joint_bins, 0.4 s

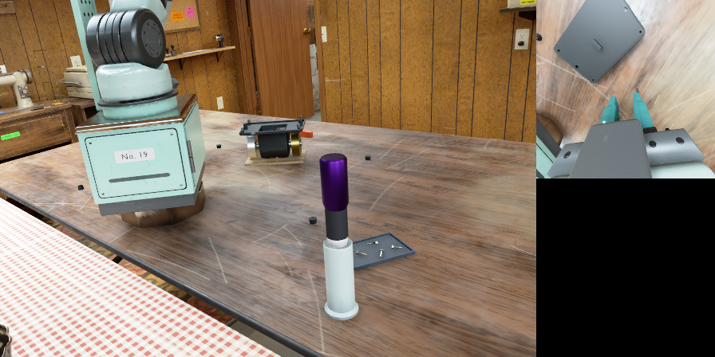R joints -70 50 37 115 -45 32 -36, -90 388 114, -10 -4 -99, 11 99 -5, 28. Camera 243 -975 408, 0 94 -35, 99 -4 -10

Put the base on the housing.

94 145 132 125 100 123 106 76
